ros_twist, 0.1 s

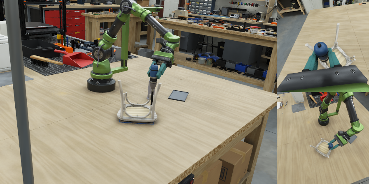R 457 -77 219, 16 -79 -59, -98 -20 0, 35. Camera 1208 -1032 596, -62 70 -36, 73 68 6

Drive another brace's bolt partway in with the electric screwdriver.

twist: {linear: {x: 0.000, y: 0.000, z: 0.000}, angular: {x: 0.00, y: 0.00, z: 0.00}}
gripper: {position: 0.025}
